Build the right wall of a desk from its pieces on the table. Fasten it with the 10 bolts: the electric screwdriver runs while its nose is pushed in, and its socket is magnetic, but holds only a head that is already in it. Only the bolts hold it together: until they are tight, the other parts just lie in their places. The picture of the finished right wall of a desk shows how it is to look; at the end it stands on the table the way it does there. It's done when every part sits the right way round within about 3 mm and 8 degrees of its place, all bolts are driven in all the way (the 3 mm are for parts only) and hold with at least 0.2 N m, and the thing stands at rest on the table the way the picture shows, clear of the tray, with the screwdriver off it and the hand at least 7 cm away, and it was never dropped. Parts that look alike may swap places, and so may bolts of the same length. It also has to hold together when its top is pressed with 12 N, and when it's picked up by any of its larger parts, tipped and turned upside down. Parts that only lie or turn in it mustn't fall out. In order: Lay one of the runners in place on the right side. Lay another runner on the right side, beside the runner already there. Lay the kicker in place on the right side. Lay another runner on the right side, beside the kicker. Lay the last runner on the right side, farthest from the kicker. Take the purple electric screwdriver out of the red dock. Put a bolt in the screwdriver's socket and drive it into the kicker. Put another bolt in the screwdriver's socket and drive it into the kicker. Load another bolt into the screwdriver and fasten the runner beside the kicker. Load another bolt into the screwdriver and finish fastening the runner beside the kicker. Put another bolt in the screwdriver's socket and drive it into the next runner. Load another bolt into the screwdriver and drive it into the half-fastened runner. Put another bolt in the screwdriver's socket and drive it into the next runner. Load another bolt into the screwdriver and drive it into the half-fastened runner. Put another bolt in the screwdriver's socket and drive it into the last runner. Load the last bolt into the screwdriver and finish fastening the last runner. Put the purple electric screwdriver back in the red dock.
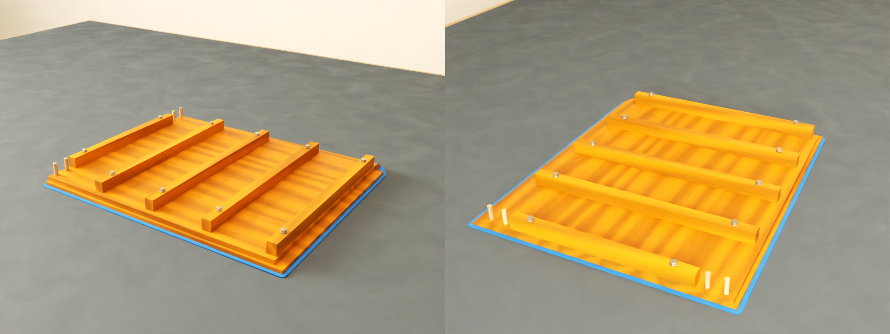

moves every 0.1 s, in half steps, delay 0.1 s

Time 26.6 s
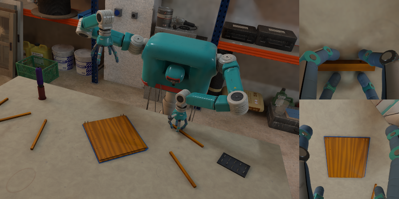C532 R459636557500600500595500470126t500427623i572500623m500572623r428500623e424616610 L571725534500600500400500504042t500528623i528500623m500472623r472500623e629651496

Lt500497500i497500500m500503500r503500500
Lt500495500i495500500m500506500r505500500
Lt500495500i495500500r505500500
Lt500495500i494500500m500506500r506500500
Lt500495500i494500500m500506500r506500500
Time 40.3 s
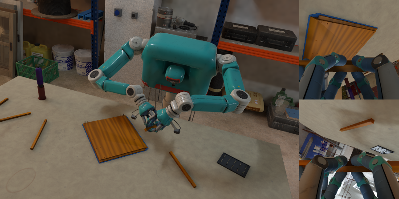C532 R534694494558549435581471551013t500487623i513500623m500514622r486500622e448679574 L526685477439579505504509401016t500515622i515500623m500485623r486500623e627648496

Ri487502493r515502492 Li484502491m502516492r515502492
Ri487502493m501485492r515502492 Li484502491m502515492r515502492
Ri487502493m501485492r515502492 Lt500494497i491501496m501509496r508501496
Ri487502493m501485492r515502492 Lt500499500i499500500m500501500r501500500
Ri487502493m501485492r515502492 Lt500501500i501500500m500499500r499500500
Ri487502493m501485492r515502492 Lt500503500i502500500m500498500r498500500
Ri487502493m501485492r515502492 Lt500503499i503500499m500497499r497500499
Ri487502493m501485492r515502492 Lt500507500i507500500m500492500r492500500
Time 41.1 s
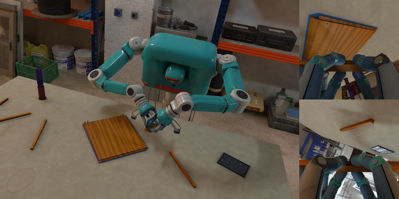C532 R534694494558549435581471550013t500487623i513500623m500514622r486500622e448679574 L526685477439579505504509401021t500518623i517500623m500483623r483500623e627648496

Ri487502493m501485492r515502492 Lt500512500i512500500m500488500r487500500
Ri487502493m501485492r515502492 Lt500508500i510500500m500490500r491500500
Ri487502493m501485492r515502492 Lt500504500i505500500m500495500
Ri487502493m501485492r515502492 Lr499500500
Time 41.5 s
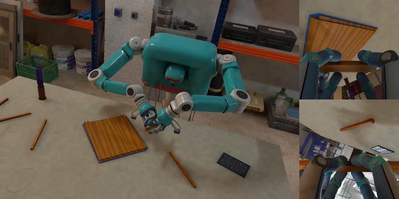C532 R534694494558549435581471551013t500487623i513500623m500514622r486500622e448679574 L526686477439579505504509401042t500528623i527500623m500473623r473500623e627648496

Ri487502493m501485492r515502492 L502494502
Ri487502493m501485492r515502492 L504492502
Ri487503493m501485492r515502492 L512480501
Ri487503493m501485492r515503492 L526462500
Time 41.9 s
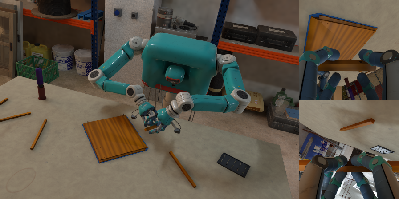C532 R534694494558549435581471551013t500487623i513500623m500514622r486500622e448679574 L527684477439579505504509401043t500528623i528500623m500472623r472500623e629647495

R500496504i487503493m501485492r515503492 L538452500502498498500
R496494508i487503493m501485492r515503492 L544458501504494494500
R483494511504502502500i487503493m501485492r515503492 L542472501509486489500
R465500516518506505500i487503493m501485492r515503492 L536488498513478483500
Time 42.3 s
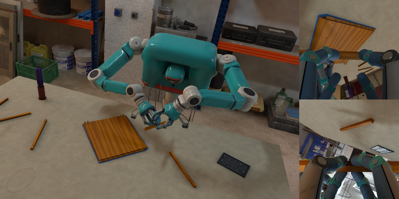C532 R532693495557550435582471550013t500487623i513500623m500514622r486500622e447678575 L536676477442581504510512401043t500528623i528500623m500472623r472500623e635642495

R445508519534512508500i487503493m501485492r515503492e470458502 L534506498517470479500
R427514517545516511500t500512493i487503493m501485492r515503492 L534520496520464475500
R419520517551520515500i487503493m501485492r515503492 L536530496520458471500
R417524517553524517500i487503493m501485492r515503492 L538536496518454467500
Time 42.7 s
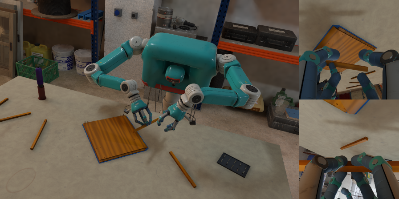C532 R517698499545572448589466530013t500487622i513500623m500514622r486500622e441669575 L543681476457590503539521410043t500528623i528500623m500472623r472500623e636639494

R417526517551528519500i487503493m501485492r515503492e485454487 L538540498516452467500
R417526519549530521500i487503493m501485492r515503492 L538542498514452469500
R417526517549530523500i487503493m501485492r515503492 L538544498510452471500
R417528515547530525500t500511494i487503493m501485492r515503492 L538546498508452470500
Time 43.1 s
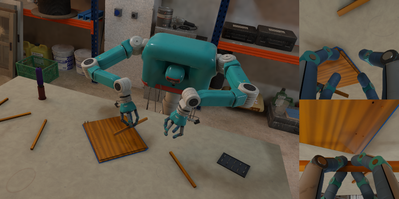C532 R498705503524593472597475498013t500487622i513500622m500514622r486500622e439660572 L552691475478598501572517433043t500528623i528500623m500472623r472500623e634638494

R421528515542532527500i487503493m501485492r515503492 L538550498506454472500
R425530515538530526500i487503493m501485492r515503492 L534548498503460476500
R439530510531524524500i487503493m501485492r515503492 L526542500501466480500
R465532508517514515500i487503493m501485492r515503492 L518530499501476486500
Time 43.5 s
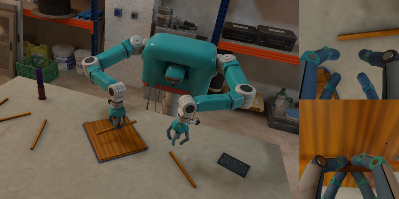C532 R482712506502600497596497472013t500487622i513500622m500514622r486500622e441657568 L560701475496600500591503459043t500528623i528500623m500472623r472500623e631640495

R488530505507506508500i487503493m501486492r515503492 L512518499500486492500
R496522504i487503493m501486492r515503492 L506506500500494496500
R500512502i487503493m501486492r515503492
Ri487503493m501486493r515503492 L500496502
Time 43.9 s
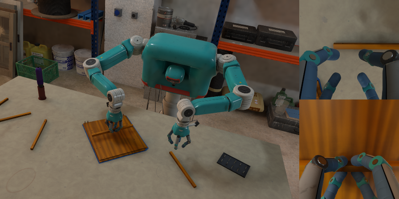C532 R480717507498600501595502470013t500487622i513500622m500513622r486500622e442659567 L561704474500600500594500465043t500528623i528500623m500472623r472500623e630641495

Ri487503493m501486493r515503492
Ri487504493m501486493r515503492
Ri487504493m501485492r515503492
Ri487504493m501485492r515504492
Ri487504493m501485492r515504492
Ri487504493m501486492r515504492
Ri487504493m501486492r515504492
Ri487504493m501486493r515504492
Ri487504493m501486493r515504492
Ri487504493m501486493r515504492
Ri487504493m501485492r515504492
Ri487504493m501485492r515504492
Ri487504493m501486492r515504492
Ri487504493m501486492r515504492
Ri487504493m501486493r515504492
Ri488504493m501486493r515504492
Ri488504493m501486493r515504492
Ri488504494m501486493r515504492
Ri488504494m501486493r515504492
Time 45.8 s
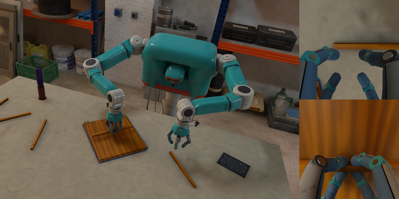C532 R480717507498600501595502470013t500487622i513500622m500513622r486500622e442659567 L561704474500600500594500465043t500528623i528500623m500472623r472500623e630641495

Ri488504494m501485492r515504492
Ri488504494m501485492r515504492
Ri488504494m501485492r515504492
Ri488504494m501486493r515504492
Ri488505494m501486493r515504492
Ri488505494m501485492r515504492
Ri488505494m501485492r515504492
Ri488505494m501485492r515505492
Ri488504494m502486493r515505492
Ri488504494m502486493r515505492
Ri488504493m502486492r515505492
Ri488504494m502485492r515505492
Ri488504494m502485492r515505492
Ri488504494m502486493r515505492
R500498502500502500500i488504494m502486493r515505492 L500502502
R500502500i488504494m502486493r515505492 L500508502
R500508502498502500500i488504493m502486492r515505492 L500522502
R500514504496502500500i488504494m502485492r515505492 L500540500
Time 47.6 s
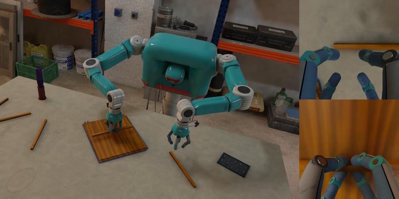C532 R480718506498600501595502469013t500487622i513500622m500514622r486500622e442660567 L561706474500600500594500465043t500528623i528500623m500472623r472500623e630643495

R500518504496504500500i488504494m502486492r515505492 L498550500498500500500
R502516502i488504494m502486493r515505492 L498552498
R502510502i488504494m502486493r515505492 L498546498
R500506502i487504494m502486493r515505492 L500540500
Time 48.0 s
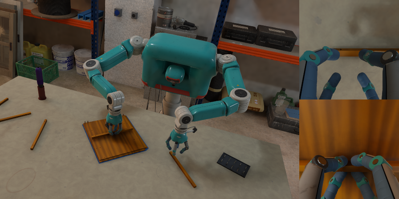C532 R480722507499600499594501467013t500487622i513500622m500513622r486500622e442662568 L561717474500600500594500465043t500528623i528500623m500472623r472500623e628649496

R500504502i487504494m502486493r515505492 L498532502
Ri487504494m502486493r515506492 L500526502
Ri488504493m502486492r515506492 L502516502
R500498502i488504494m502486493r515506492 L502508502
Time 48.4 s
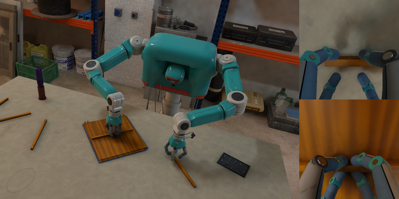C532 R480723507498600499594501467013t500487622i513500623m500514623r486500622e442662569 L561724474500600500594499465043t500528623i528500623m500472623r472500623e627652497

Ri488504494m502486493r515506492 L500504502
Ri488504494m502486493r515506492
Ri488504494m502486493r515506492
Ri488504494m502486493r515506492 Lt500496500i496500500m500504500r504500500
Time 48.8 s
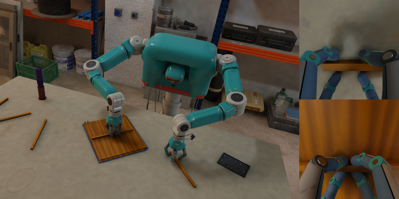C532 R480723507498600499594501467013t500487622i513500623m500514623r486500622e442662569 L561726474500600500594500465043t500528623i528500623m500472623r472500623e627653497

Ri488504494m502486493r515506492 Li495500500m500505500r505500500
Ri488504494m502486493r515506492 Lt500496500m500505500r505500500
Ri488504494m502486493r515506492 Lt500496500i495500500m500505500r505500500
Ri488504494m502486493r515506492 Lt500496500i495500500m500505500r505500500
